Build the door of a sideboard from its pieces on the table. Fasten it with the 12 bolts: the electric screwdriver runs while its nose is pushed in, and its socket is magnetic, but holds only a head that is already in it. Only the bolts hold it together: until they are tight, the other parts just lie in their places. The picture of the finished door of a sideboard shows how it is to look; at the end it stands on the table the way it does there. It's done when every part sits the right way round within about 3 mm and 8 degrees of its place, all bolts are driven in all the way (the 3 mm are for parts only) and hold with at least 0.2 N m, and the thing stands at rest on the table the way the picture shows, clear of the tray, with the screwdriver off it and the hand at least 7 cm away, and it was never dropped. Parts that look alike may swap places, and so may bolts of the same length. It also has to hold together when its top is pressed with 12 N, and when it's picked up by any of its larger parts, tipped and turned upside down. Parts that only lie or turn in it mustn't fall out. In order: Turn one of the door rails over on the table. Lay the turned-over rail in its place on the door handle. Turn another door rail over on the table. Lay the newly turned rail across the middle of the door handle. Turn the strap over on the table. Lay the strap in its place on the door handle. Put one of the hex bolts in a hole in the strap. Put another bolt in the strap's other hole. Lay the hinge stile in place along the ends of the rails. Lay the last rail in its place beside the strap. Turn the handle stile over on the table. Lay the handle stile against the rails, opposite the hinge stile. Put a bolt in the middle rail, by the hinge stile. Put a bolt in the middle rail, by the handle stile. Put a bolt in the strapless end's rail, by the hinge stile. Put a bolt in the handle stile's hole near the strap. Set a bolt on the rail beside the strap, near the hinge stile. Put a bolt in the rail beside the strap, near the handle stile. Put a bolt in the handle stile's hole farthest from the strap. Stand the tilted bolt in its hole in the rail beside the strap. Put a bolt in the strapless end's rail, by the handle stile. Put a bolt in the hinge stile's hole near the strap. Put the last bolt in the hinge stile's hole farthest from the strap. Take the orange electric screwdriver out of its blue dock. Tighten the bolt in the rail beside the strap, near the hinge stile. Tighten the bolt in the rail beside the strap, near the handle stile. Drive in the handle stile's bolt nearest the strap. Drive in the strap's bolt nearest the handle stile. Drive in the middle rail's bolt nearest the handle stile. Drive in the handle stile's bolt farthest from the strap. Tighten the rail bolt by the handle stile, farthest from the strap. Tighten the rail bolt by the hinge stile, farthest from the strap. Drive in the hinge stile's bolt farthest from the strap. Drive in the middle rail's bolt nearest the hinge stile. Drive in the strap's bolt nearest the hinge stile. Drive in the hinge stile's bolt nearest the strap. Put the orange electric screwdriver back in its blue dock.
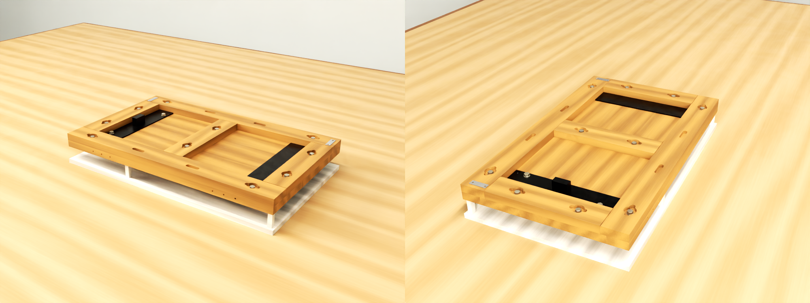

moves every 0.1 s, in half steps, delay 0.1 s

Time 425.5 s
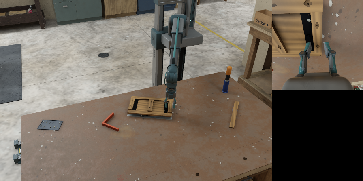C535 R550791619500600500599500485041e554734643

R500478500
R500494500
hold
R500500500
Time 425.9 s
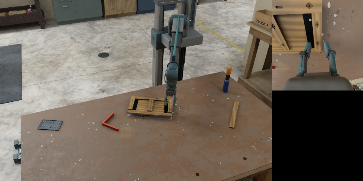C535 R550787619500600500599500485041e554729643

hold
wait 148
R503500500500498500503
R521496506501488504500
R542494512503474510500
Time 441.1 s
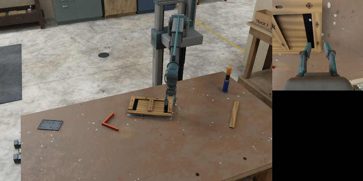C535 R550787619500600500599500486041e554729643

R561490516506464516500
R568490518506458519500
R574490519506456519500
R574490519506456519500
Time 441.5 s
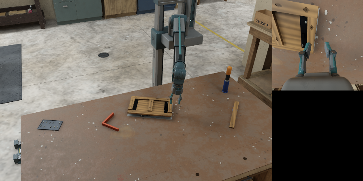C535 R560785621491600502599508507044e566728644

R577490516506456519500
R577488513506456519500
R578488515506456519500
R578488518506456519500
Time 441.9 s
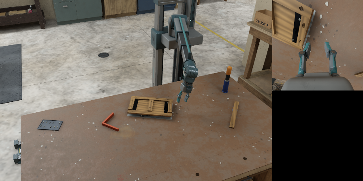C535 R575783624478598501591520535044e587727649

R578488518506456519500
R575490515506454519500
R573490514506454519500
R570492514506456519500
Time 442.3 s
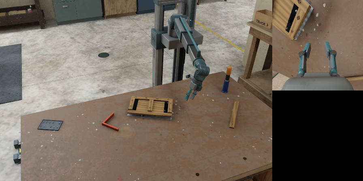C535 R588781627468595497576528559044e604727654

R570492514504456520500
R574494513504456520500
R576492512506456519500
R577492513506456519500
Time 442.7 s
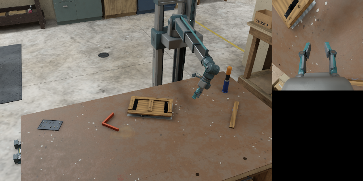C535 R598780629459591491557533575044e615728658

R577492513506456519500
R577492513506454519500
R575492515506456519500
R574490516506456519500
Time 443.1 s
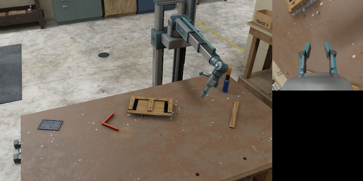C535 R613778632452586481529536589044e633729667

R575492517506456519500
R577490516506454519500
R577490516506454519500
R578488515506456519500
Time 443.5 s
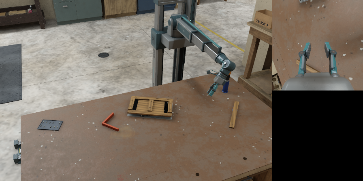C535 R626777635449581471500534594044e646730675

R575488515506456519500
R574490513506456519500
R574492516506456519500
R574492516506456519500
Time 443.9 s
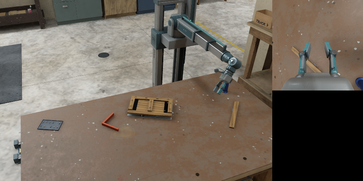C535 R639775637449576460472529591044e657731683

R577492516506456519500
R581492515506454519500
R581492515506454519500
R580492514506454519500
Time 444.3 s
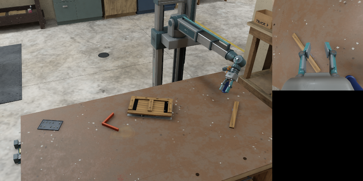C535 R652774640453572449446522581044e667731691

R578492515504456517500
R578492515504456517500
R577490516506456519500
R575490517506456519500
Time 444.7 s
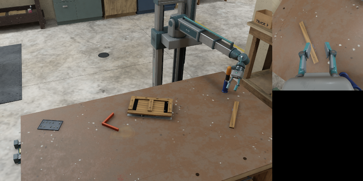C535 R666772643459569440425512565044e675732698

R575494517506456519500
R572502517504458517500
R557528512504466515500
R536556506502476509500
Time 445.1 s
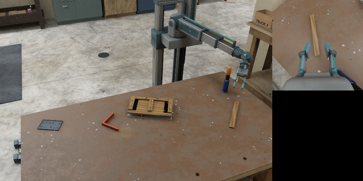C535 R677772646467567434412503547044e680732703

R513582500
R502592499501494502500
R496588498500498500500
R496572498
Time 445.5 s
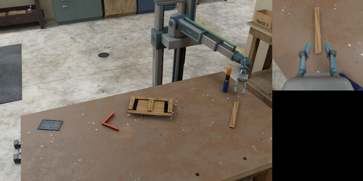C535 R679785646470566432408500540044e682742704

R496544498
hold
hold
R500500500
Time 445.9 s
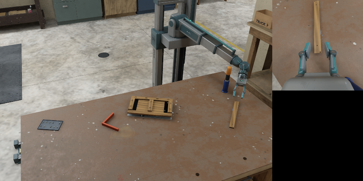C535 R679792646470566431408500540044e681750704

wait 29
R500502500
R498518501
R498536501
R498552501
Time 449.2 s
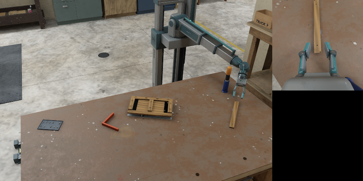C535 R679794646470566431408500540044e681751704

R500556500
R500548500
R499534498
R497520500
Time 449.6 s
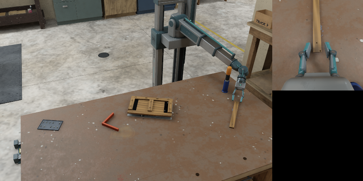C535 R679802646470566431408500540044e681758704

hold
R500502500
R500500500500500500479
hold
hold
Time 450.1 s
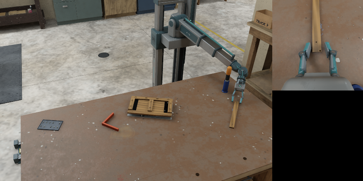C535 R678804646470566431408500540044e681761704

hold
hold
hold
hold
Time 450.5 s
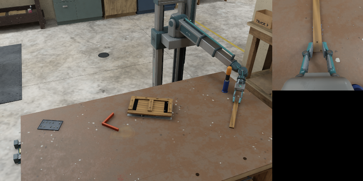C535 R678804646470566431408500540028e681761704

R500500500500500500492
hold
hold
hold
hold
